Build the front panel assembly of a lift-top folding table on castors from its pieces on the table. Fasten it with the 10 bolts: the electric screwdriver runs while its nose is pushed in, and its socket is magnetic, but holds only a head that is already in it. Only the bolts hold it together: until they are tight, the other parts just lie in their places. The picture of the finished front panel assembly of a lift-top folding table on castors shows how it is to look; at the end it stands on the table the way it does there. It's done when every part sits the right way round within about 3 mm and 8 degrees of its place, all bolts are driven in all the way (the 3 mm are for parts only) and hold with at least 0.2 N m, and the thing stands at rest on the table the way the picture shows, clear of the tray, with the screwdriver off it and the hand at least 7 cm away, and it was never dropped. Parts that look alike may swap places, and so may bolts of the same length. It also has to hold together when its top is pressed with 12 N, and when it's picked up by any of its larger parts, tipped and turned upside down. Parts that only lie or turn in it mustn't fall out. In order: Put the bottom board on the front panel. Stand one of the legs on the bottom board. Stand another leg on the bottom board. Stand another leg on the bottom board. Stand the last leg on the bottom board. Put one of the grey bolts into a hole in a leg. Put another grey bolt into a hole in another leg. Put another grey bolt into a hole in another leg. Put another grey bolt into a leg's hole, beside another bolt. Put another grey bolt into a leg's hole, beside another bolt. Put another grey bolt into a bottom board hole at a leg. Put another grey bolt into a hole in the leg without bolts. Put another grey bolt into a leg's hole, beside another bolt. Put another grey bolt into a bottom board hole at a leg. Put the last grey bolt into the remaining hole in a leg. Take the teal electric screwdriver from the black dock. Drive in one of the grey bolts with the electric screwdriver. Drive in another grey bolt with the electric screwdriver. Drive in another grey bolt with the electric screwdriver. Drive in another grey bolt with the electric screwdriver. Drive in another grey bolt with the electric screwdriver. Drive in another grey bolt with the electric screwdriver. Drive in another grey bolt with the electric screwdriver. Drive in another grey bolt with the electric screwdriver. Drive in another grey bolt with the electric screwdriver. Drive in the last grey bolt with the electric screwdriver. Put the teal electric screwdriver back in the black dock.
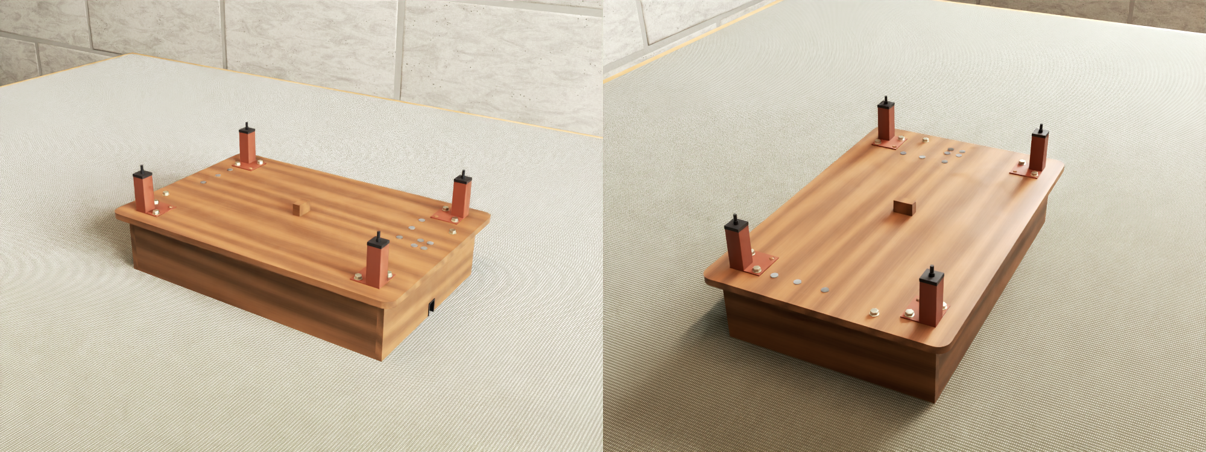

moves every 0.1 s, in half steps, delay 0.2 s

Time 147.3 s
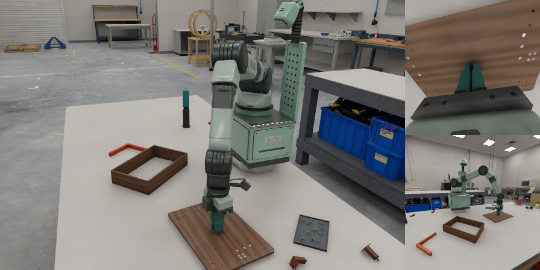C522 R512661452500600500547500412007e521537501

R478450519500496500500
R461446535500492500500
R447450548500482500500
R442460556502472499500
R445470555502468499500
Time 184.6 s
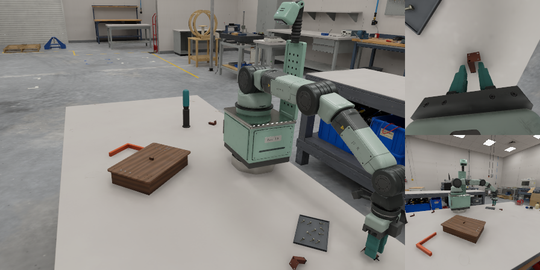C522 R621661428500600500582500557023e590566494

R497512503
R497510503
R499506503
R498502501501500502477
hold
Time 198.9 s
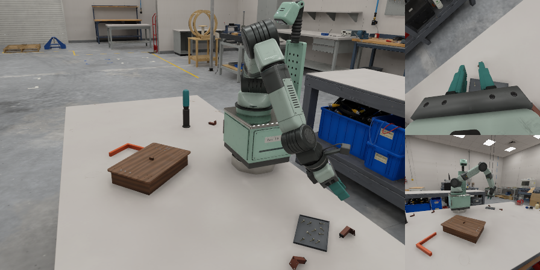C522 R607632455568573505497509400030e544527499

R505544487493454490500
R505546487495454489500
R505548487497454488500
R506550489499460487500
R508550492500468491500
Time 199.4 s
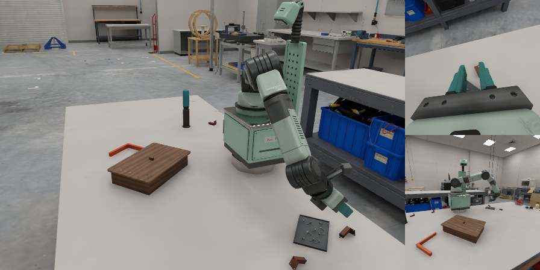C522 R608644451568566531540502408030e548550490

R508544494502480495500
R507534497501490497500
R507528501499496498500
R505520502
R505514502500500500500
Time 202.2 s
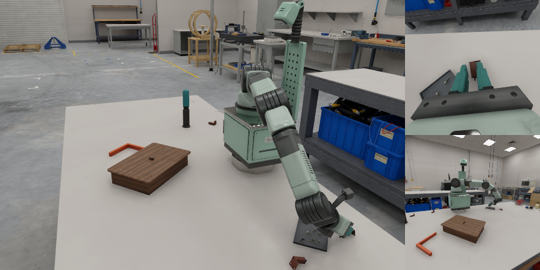C522 R611659451565562544556500417023e555573487

R503508501
hold
R500502500500500500477
hold
hold
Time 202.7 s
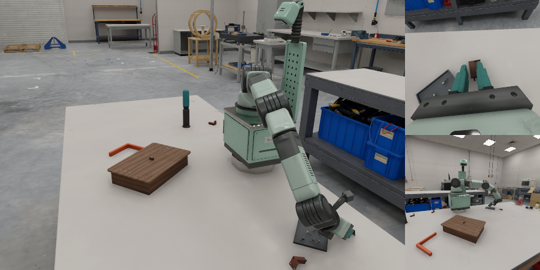C522 R612661451565563544556500417023e555574487

hold
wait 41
R496496502
R486482504
R473470503
R455466507498498501500
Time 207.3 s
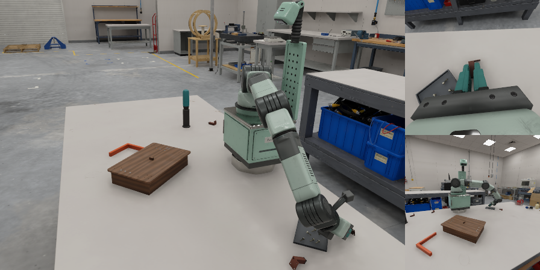C522 R611660452565562544556500417012e554572487

R438468514499496503500
R423470519499494503500
R411470522500490504500
R407472528501488506500
R403474532497486508500
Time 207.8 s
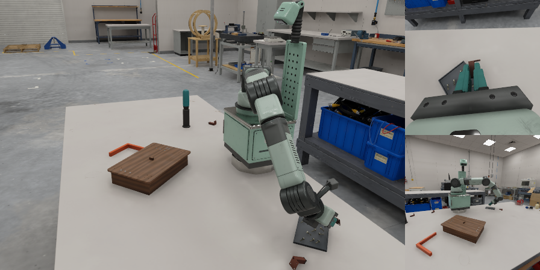C522 R597652455563564544558500418012e546561488

R401478533496484511500
R399478534495482513500
R401482537491480515500
R398484541489478516500
R399484543489478516500
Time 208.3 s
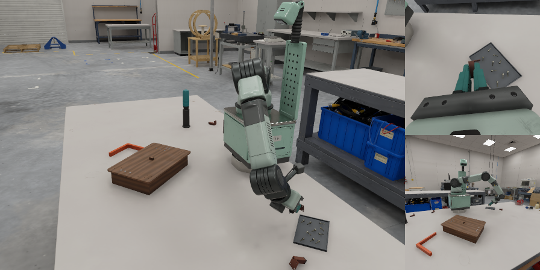C522 R568645464549571550569503428012e534545494

R402484545488478516500
R404486549486476517500
R403488552483474516500
R412490552482472514500
R410490557480472515500
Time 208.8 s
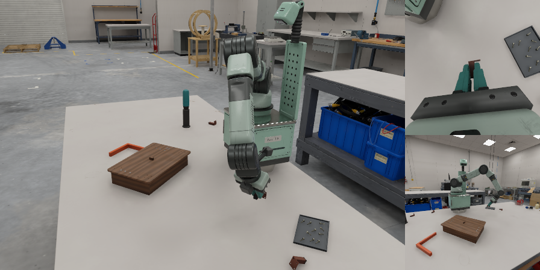C522 R541641477527583548582506443012e528528502

R413492560478472514500
R416492561475474513500
R419492564471476513500
R425494564470480511500
R427494567468484512500
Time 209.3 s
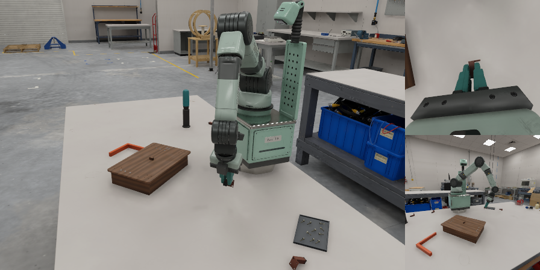C522 R517639493505594533593507465012e524512516

R430494568467488510500
R432494569466488508500
R434496568464490507500
R434496573462494508500
R437496576460496509500
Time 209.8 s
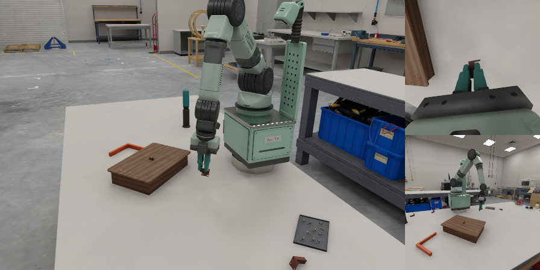C522 R498638512493600502597507476012e515501534

R441498574459498507500
R441498574459500507500
R441500574459504507500
R443500578459506507500e436532633
R443500580458510510500
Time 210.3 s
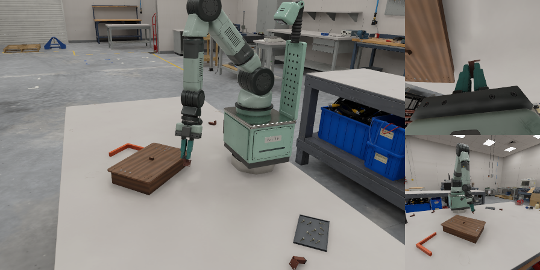C522 R481637532487593465597505476012e495503565

R441500585458514510500
R444498586461516511500
R444498586464516512500
R446498585467514510500
R448500586472512510500
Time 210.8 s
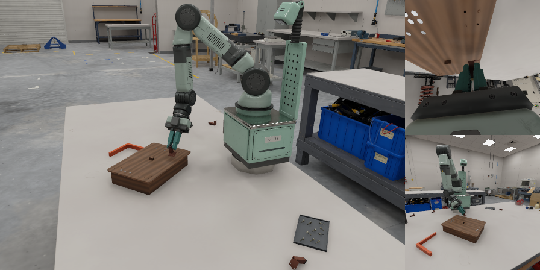C522 R466637555473571435593502463012e486515600

R449500582477510508500
R452500574483508505500
R457500567489508505500
R466502552493506503500
R473506543495504502500
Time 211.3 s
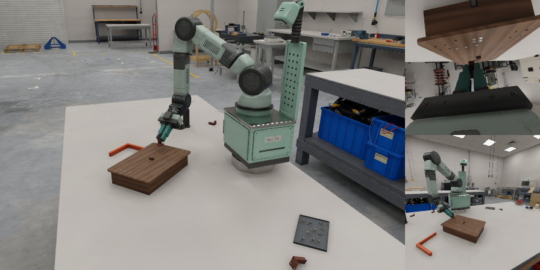C522 R452636577462553425589500455012e486525618

R479510536
R485516526
R490520517
R493522510
R497520503
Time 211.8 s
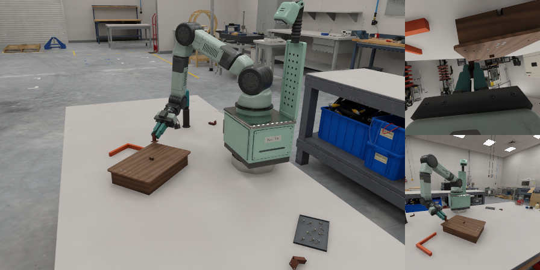C522 R446639587459550424588499453012e485531623

hold
hold
hold
hold
hold
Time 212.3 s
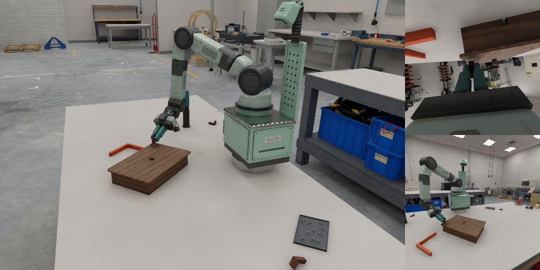C522 R445642587459550424588500452012e484533624

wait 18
R500502500
R500504500
R500506500
R500506500
R500506500
R500508500
R500510500498500501514
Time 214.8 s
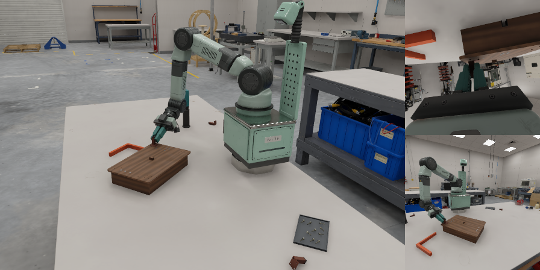C522 R446643587459550424588499452012e484534624

R500500500500500500507
hold
hold
hold
hold
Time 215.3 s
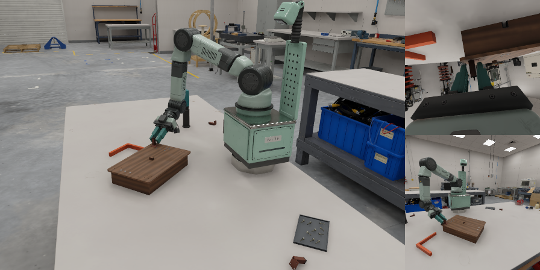C522 R445644587459550424588499452019e484535624

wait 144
R504490509
R511474519500502500500
R517460534501508497500
R518456545501514493500
R520454555501524488500
R521456557502534484500
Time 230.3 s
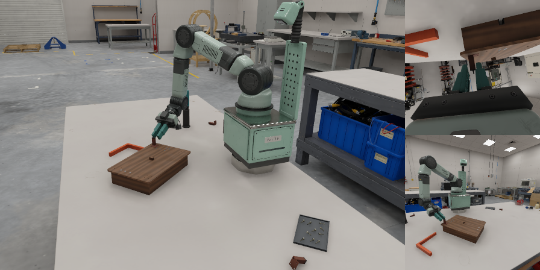C522 R448638593457551426586498449019e489527625

R518462555503540481500
R516470552500542480500
R516476546498544481500
R514480542498546481500
R513482538498546481500
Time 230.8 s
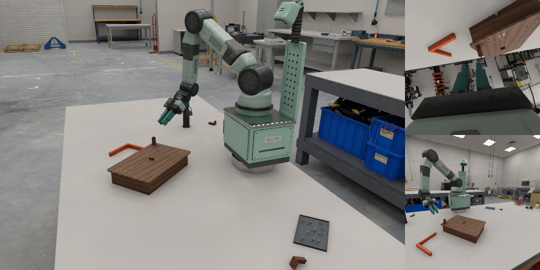C522 R453628607443560444562487423019e499512623

R512484536496546482500
R513486534495544485500
R514488536495546485500
R514488536494546485500
R514488536494546485511
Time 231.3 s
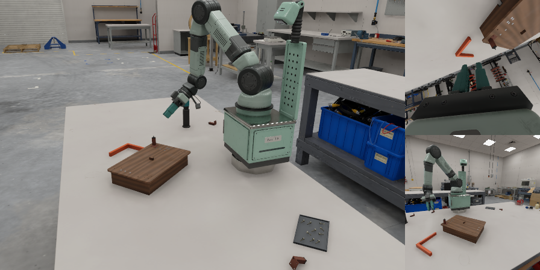C522 R457623618434569469521477405019e506503617

R514490536493546488500
R515490533493548488500
R515490533491546489500
R515490533489548490500
R515492535490548491500
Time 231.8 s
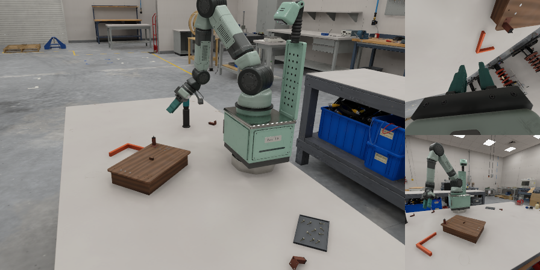C522 R461620627435576493475470408030e511497612

R515494535490546491500
R515496535490546491500
R515494535490548491500
R516494532489546494500
R516496532489546494500
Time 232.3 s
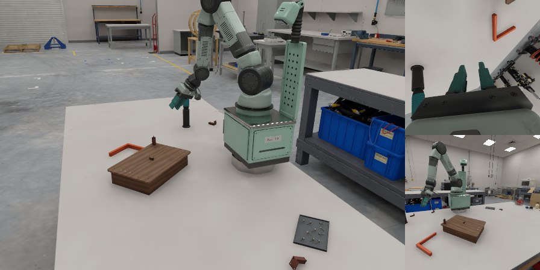C522 R465618637443581512435465432030e515493608

R517496534489548494500
R517498534487546495500
R519498533488546497500
R519498533489546496500
R519498533488548497500
